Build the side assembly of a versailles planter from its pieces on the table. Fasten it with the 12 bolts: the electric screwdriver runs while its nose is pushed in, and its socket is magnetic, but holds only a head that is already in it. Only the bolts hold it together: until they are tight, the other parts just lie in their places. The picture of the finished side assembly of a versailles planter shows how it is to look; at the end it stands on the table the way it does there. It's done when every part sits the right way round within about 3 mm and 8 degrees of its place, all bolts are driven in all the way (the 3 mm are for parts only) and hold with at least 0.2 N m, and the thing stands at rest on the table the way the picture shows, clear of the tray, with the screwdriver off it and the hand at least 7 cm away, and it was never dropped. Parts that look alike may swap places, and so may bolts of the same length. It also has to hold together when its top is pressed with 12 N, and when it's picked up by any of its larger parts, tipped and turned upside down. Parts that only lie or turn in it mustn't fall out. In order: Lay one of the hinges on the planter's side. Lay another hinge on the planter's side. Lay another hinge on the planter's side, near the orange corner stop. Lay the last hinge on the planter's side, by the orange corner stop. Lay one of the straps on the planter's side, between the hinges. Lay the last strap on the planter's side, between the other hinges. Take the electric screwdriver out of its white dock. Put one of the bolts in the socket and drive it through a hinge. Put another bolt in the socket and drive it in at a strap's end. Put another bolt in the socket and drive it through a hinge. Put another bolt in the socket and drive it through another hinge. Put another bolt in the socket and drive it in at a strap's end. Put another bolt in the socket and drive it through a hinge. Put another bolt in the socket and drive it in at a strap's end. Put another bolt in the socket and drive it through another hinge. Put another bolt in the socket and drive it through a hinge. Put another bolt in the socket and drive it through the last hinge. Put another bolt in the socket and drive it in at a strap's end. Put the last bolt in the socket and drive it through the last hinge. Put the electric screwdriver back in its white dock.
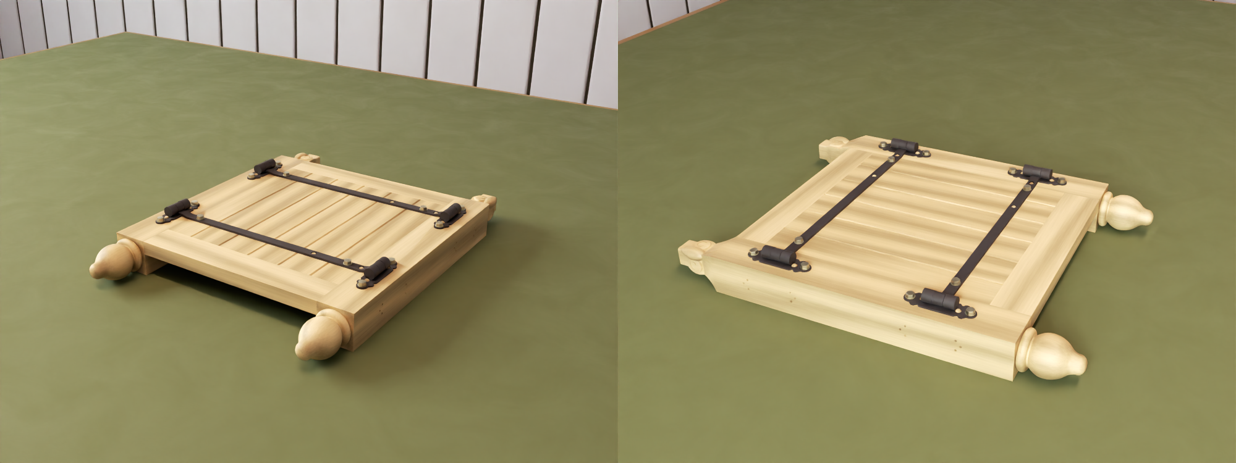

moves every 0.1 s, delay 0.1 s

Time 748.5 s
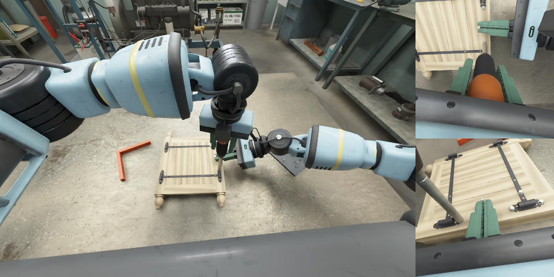C551 R508617322410544500500500600002e619566284 L511585312499600501597501477038e435535297 E495552

hold
hold
hold
hold
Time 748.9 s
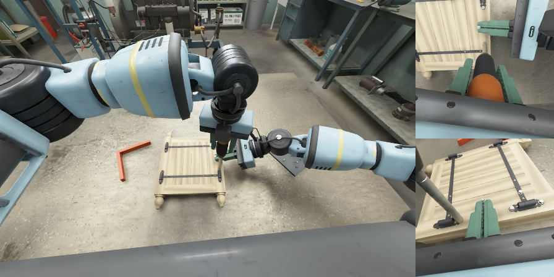C551 R508617322410544500500500600002e619566284 L511586312499600501597501477038e435535297 E495552

hold
hold
hold
hold
